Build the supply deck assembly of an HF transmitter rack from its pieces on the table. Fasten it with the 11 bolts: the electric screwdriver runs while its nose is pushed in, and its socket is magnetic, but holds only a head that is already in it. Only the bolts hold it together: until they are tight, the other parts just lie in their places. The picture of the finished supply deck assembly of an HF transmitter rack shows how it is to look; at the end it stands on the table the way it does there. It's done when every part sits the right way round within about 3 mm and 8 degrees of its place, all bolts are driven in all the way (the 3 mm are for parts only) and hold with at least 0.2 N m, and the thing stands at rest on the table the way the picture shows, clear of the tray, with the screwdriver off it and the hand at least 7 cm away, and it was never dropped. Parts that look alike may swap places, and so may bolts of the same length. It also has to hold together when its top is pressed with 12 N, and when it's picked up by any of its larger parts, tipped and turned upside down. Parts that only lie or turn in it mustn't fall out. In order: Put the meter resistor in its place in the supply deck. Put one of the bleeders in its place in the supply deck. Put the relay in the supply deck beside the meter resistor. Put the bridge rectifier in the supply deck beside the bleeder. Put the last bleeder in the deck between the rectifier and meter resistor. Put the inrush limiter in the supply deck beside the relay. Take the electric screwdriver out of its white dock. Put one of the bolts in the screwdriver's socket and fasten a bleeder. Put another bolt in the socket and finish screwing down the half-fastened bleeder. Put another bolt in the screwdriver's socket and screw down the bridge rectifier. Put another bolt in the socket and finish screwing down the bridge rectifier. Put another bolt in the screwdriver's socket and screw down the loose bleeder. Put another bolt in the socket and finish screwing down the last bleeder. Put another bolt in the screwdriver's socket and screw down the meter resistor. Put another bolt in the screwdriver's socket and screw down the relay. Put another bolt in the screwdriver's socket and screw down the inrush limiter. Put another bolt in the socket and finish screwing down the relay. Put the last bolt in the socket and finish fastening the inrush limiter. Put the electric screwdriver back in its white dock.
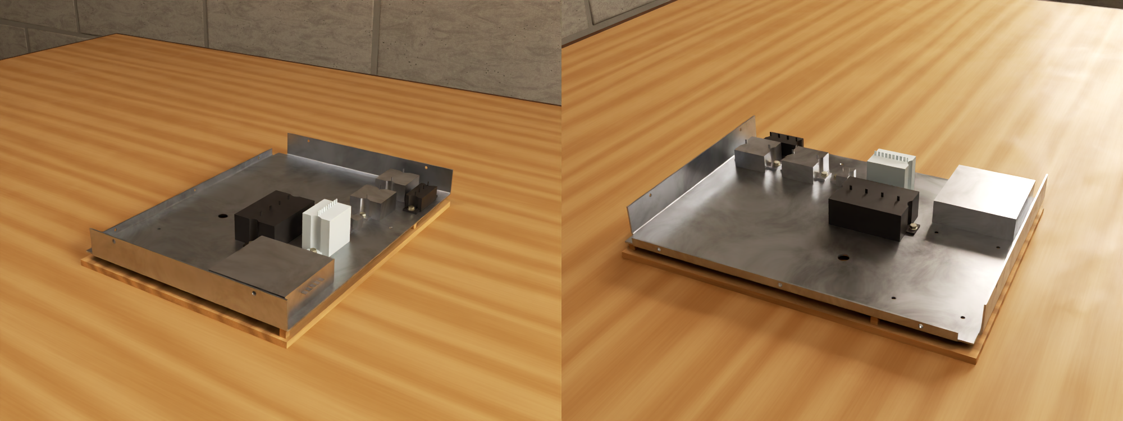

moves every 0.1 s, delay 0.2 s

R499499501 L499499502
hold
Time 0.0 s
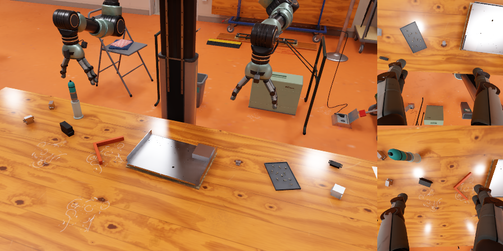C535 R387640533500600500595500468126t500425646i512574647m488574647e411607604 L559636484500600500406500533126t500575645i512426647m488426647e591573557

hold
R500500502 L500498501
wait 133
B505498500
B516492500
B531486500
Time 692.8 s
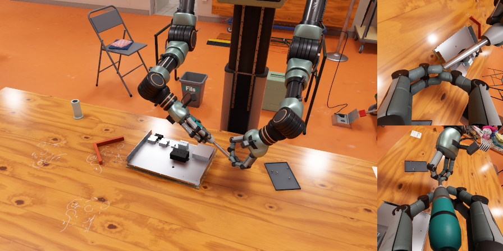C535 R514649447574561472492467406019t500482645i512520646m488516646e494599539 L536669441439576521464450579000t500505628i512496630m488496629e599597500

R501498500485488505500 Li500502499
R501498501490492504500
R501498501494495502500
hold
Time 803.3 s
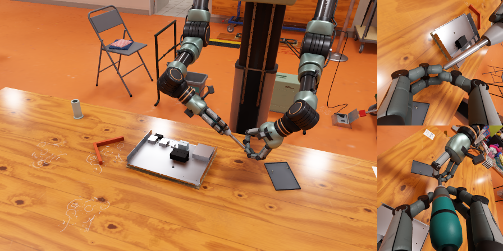C535 R528650458574561474512448415019t500482645i512520646m488515646e508598549 L551669452439577521464450579000t500505628i512496630m488496630e613597511

hold
R500499501498499501500
hold
hold
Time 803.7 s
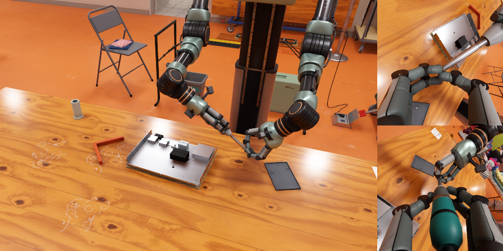C535 R528649458575561474521442422019t500482645i512520646m488515646e508598548 L551669452439577521464450579000t500505628i512496630m488496630e613597511

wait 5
Lt500499500m500501500
Li500501500
hold
Lt500500499
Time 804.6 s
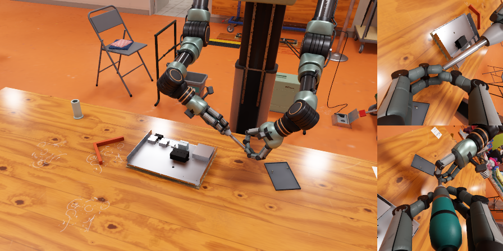C535 R528650458574561474521441422019t500482645i512520646m488515646e508598548 L551669452439577521464450579000t500505628i512495630m488496630e613597511

R501498501
R501498502505505498500
R500497503519517493500
R499497504532528489500 Lt500499500
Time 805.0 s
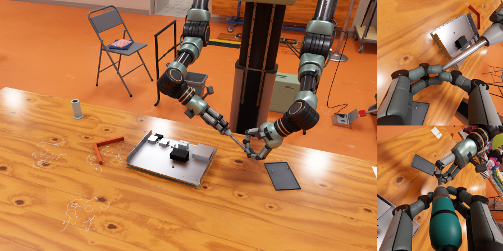C535 R528649458574562474520442421019t500482645i512520646m488515646e508598549 L551669452439577521464450579000t500506628i512496630m488496630e613597511

R498496504537532487500
R498496504537533487500
R498495504537533487500
R498494505537533487500
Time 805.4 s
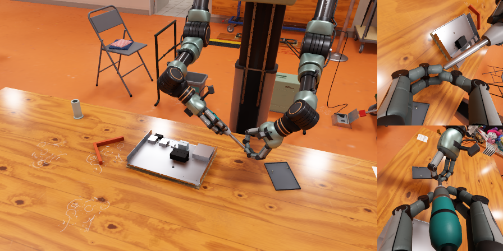C535 R528649459574562473478484404019t500482645i512520646m488515646e509599551 L551669453439577521464450579000t500506629i512496630m488496630e613597511

R498493504537532487500
R498494505537533487500
R500496507536532488500
R501499509532528489500
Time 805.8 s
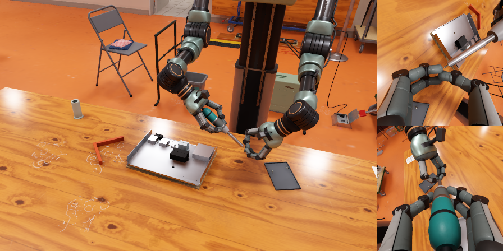C535 R527647460572563472442533425019t500482645i512520646m488515646e509600552 L551669453439577521464450579000t500506629i512496630m488496630e613597511

R501499506517515494500
R500499503505504498500
hold
hold
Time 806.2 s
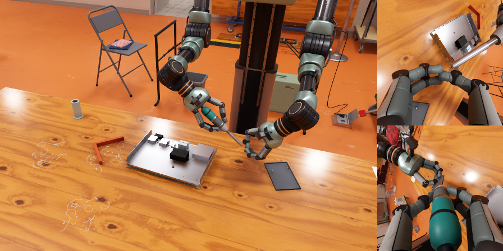C535 R527647463571565472430565471019t500482645i512520646m488515646e510601555 L551669453439577521464450579000t500506629i512496630m488496630e613597511

hold
hold
hold
hold
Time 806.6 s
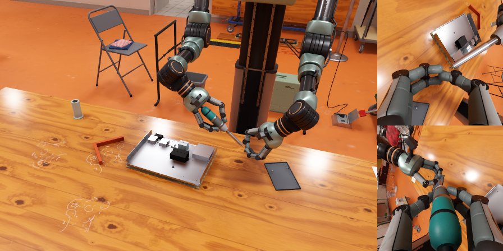C535 R527647463571565472430565471019t500482645i512520646m488515646e510601555 L551669452439577521464450579000t500506629i512496630m488496630e613597511

hold
hold
hold
hold
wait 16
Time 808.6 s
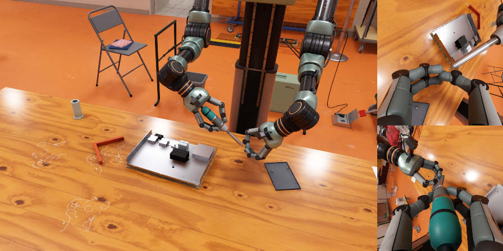C535 R527647463571565472430565471019t500482645i512520646m488515646e510601555 L551669453439577521464450579000t500506629i512496630m488496630e613597511

hold
hold
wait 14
R498499503501501502500 L503501502500500498500t500501501i500499501m500499501
R490502508505503506500 L509505503499499494500t500510508i500489508m500489508
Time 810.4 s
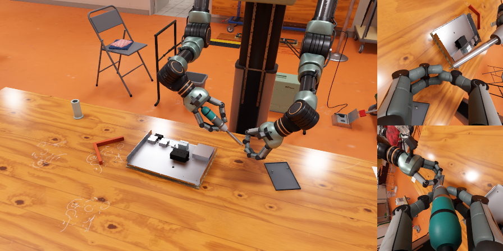C535 R527647463571565472430565471019t500482645i512520646m488515646e510601555 L551669453439577521464450579000t500506629i512496630m488496630e613597511

R480506514509505510500 L516510504498498490500t500528515i500474513m500475512
R468511520513508515500 L524517506497497484500t500538514i500461514m500461514
R462514524516511519500 L530522507496496480500t500531508m500468509
R459515527517514522500 L533525507495495478500i500481504
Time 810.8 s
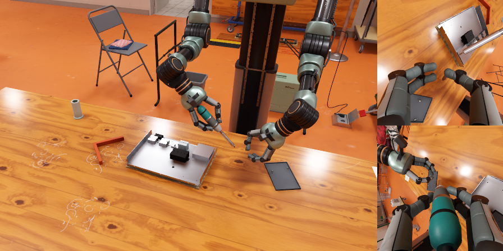C535 R518650468559577476420557484019t500482645i512520646m488515646e509602558 L557674453451585518456458579039t500530643i512473643m488474643e613599514

R458515528516515523500 L535526507494495477500
R458516528515516523500 L536527507492496478500
R459516526514517523500 L534526507491496480500
R461516526512517523500 L530523506492497482500
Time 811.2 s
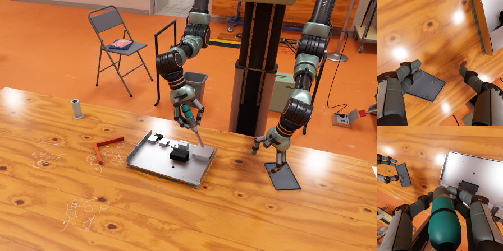C535 R500658479527595487405529514019t500482645i512520646m488515646e510604562 L573686456480598507440482578075t500547645i512455647m488455647e613602521

R466516522509515521500 L526519506492498485500
R477518515506511515500 L520515505494499489500
R488517508503506508500 L513510504496499492500
R496513503 L509506502497499495500
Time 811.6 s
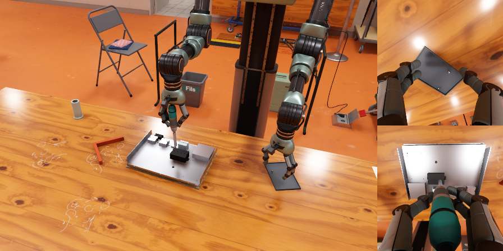C535 R486665488500600498406501535019t500482645i512520646m488515646e511605565 L584694457500600497436502577076t500547645i512455647m488454647e613603526

R499508501 L506504502498499497500
R501503501 L504501501498500498500
R501500501
L500499502500500500500
